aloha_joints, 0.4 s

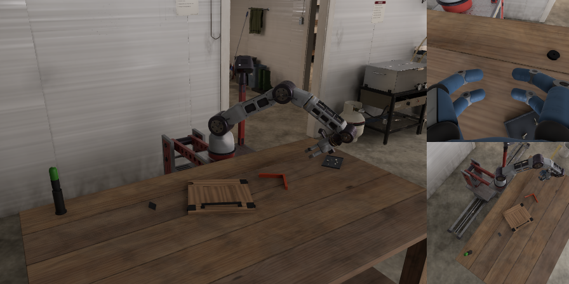R joints -33 52 71 14 104 -74, 718 332 62, -73 -21 -65, -26 96 -1, 42, tips 18 -29 131, 18 29 130, -18 29 130, -18 -29 130. Torso joints 250. Base. Camera 2023 -1037 881, -80 46 -38, 50 87 0
[-0.584, 0.912, 1.240, 0.247, 1.814, -1.294, 0.33, 0.018, -0.029, 0.131, 0.018, 0.029, 0.130, -0.018, 0.029, 0.130, -0.018, -0.029, 0.130, 0.250, 0.000, 0.000, 0.000]

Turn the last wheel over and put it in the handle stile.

[-0.621, 0.924, 1.366, 0.598, 1.778, -1.078, 0.33, 0.018, -0.029, 0.131, 0.018, 0.029, 0.130, -0.018, 0.029, 0.130, -0.018, -0.030, 0.130, 0.250, 0.000, 0.000, 0.000]
